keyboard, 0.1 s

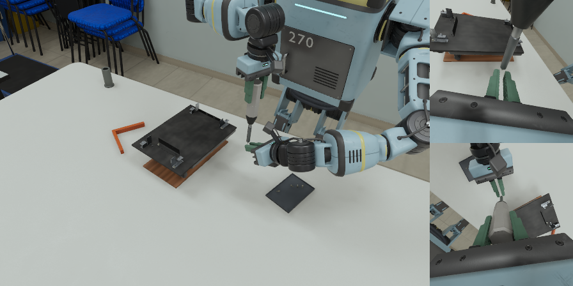R 123 481 734, 0 100 0, -83 0 -56, 33. L 131 664 723, -51 50 70, 81 0 59, 9. Base. Camera 826, 2 67 74, 100 -3 0

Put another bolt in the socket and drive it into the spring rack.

R> w1 e8 x32 L> d2 f2 s4
